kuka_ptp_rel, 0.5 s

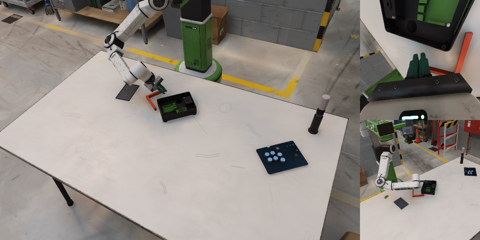R joints 52 56 -104 106 -97 86 -7, 605 143 835, -40 29 -87, 79 -36 -49, 6. Torso joints 447. Base. Camera 1587 932 1897, -56 -40 -73, -50 86 -9

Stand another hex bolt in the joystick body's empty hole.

PTP_REL {A1 -27.18, A2 1.70, A3 9.69, A4 -6.47, A5 -4.98, A6 6.20, A7 47.54}
GRIP(3.7)
